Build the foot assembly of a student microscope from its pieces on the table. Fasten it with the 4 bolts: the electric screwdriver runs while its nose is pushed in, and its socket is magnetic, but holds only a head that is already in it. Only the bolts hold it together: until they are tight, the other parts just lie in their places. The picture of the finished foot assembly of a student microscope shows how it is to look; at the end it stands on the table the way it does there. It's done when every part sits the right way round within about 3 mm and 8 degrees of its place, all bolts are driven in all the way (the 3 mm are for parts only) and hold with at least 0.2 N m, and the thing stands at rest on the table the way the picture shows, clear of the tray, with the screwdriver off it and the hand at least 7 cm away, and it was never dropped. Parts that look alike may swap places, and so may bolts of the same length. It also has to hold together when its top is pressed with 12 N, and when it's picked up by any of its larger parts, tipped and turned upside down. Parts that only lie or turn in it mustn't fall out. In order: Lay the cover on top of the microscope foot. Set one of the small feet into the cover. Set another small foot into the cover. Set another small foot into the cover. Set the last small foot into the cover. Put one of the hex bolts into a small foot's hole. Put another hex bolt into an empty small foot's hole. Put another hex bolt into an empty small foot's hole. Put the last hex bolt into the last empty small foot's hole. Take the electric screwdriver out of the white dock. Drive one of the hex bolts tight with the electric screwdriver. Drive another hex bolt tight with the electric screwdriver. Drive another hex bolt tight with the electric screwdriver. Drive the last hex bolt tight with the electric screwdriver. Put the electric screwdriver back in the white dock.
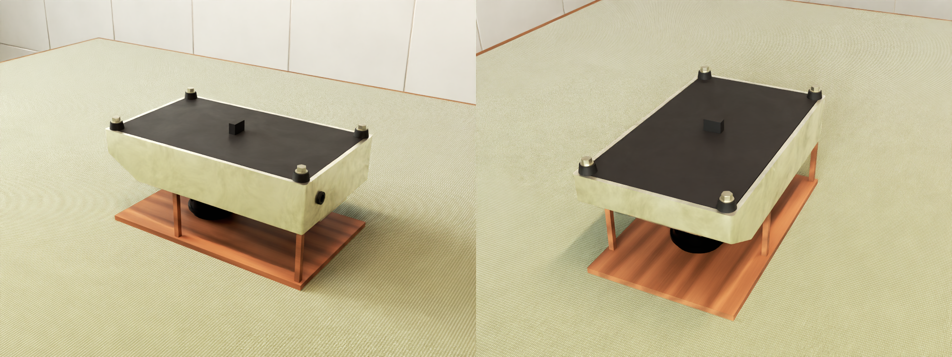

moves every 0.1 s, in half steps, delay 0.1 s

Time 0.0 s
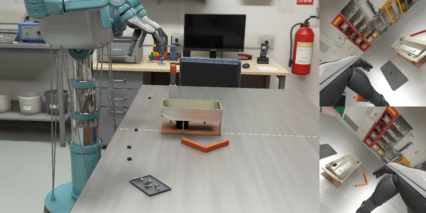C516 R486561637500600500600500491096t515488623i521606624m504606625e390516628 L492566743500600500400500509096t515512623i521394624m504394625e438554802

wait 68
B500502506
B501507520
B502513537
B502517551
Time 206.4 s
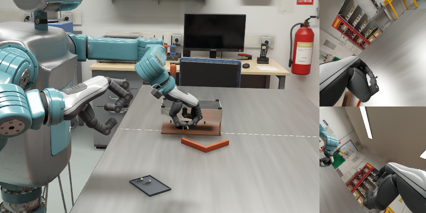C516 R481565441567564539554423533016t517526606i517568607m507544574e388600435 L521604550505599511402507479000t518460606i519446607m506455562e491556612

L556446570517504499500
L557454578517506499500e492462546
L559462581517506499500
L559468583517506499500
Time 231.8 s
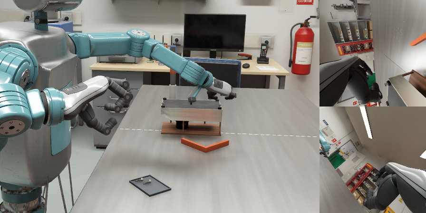C516 R481565441567564539554423533016t517526606i517568608m507544574e388600435 L561606644515562577401504517015t517474606i517432608m506456575e477554656

L488460418478528501500t500493498i501506498m500500497
L480462412477530503500t501489496i502510496
L475466408475530504500m500500497
L471470409476530505500t501493498i501507498m500500497e493482508
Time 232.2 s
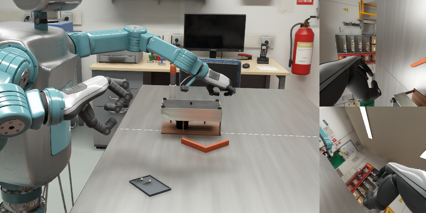C516 R481565441567564539554423533016t517526606i517568608m507544574e388600435 L558598626529573562407507535003t518466604i519440605m507456572e475550658

L466474413476530508500t499506503i498495504m500501500
L462480414478528511500t499507504m500501503
L457484414478530511500
L453490415480530513500t500502501i500498500e497490500
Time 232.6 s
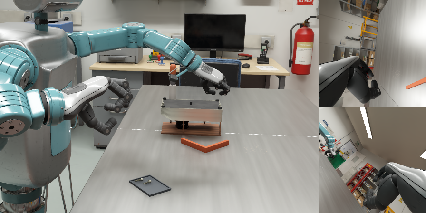C516 R481565441567564539554423533016t517526606i517568608m507544574e389600434 L551594607535583543416509553006t517468606i518437608m507457572e474547660

L451494419479530516500i500501499m500499501
L444498417481530517500t500499500i500501500
L440504418482530519500
L440506418483528518500t500497499i500503499
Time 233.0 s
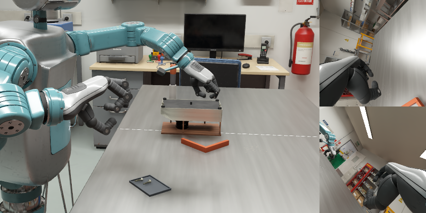C516 R480565441567564539554423533016t517526606i517568608m507544574e388599435 L540593589533592523428509569007t518469606i518437608m507457574e474546659

L438512419483528518500t501494497i501506497m500500497e512502486
L435520424486528518500t501491496i502508496
L434528430486528518500t501494498i501505498m500500497
L433536433489526518500t499504502i499497502m499500500
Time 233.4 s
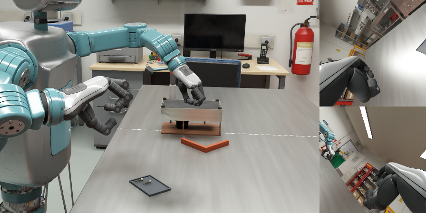C516 R481565441567564539554423533016t517526606i517568608m507544574e388600435 L526596572524597507442508581000t518462603i519443605m507456571e476547656

L432546434492524519500t499506503m500500502
L431556439495522516500m500500502
L432562444497522515500m500500502e520526470
L434566450498520517500m500500502
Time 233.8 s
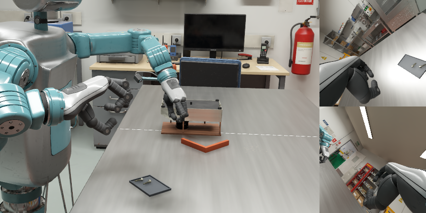C516 R481565441567564539554423533016t517526606i517568608m507544574e388600435 L512606558513599499456506590004t517467606i518440607m507456572e479552652

L437568450499518516500
L438570452499518516500
L439570456501518514500
L441572462500516513500
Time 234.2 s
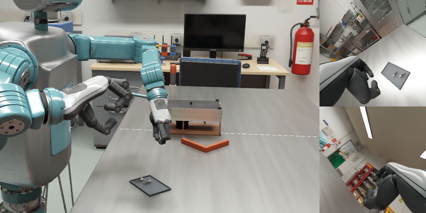C516 R481565441567564539554423533016t517526606i517568608m507544574e388600434 L498621548501600498468502595004t517467606i518439608m506457574e484559644

L447572467500512510500
L460568478500508507500e504538472
L476552485
L491528494
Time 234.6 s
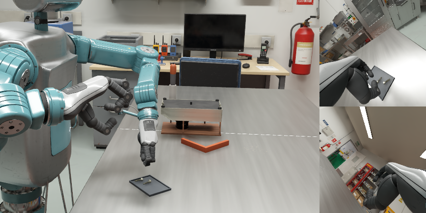C516 R481565441567564539554423533016t517526606i517568608m507544574e388600434 L488635542494600499476500597004t517467606i518439608m506457574e485568637

hold
hold
L500500500
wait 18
L498502501
L493516500500502500500
